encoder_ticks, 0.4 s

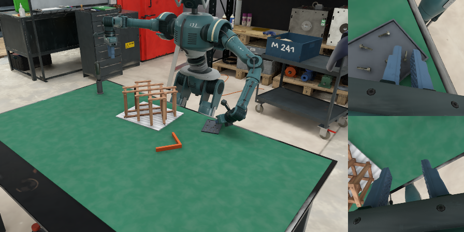R joints 94 66 -84 103 94 -99 58, 441 -340 301, 1 0 -100, -35 -94 0, 46. L joints 41 66 -79 61 132 -88 40, 300 399 27, -36 -73 -59, -90 45 0, 15. Torso joints 431. Base. Camera 1646 1192 821, -69 -58 -44, -64 76 1
3117,2799,1097,3223,3114,917,2710,46,2513,2797,1147,2744,3555,1045,2507,15,431,0,0,2048

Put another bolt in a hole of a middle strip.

3117,2798,1097,3223,3114,917,2709,46,2509,2782,1146,2721,3550,1041,2493,13,431,0,0,2048
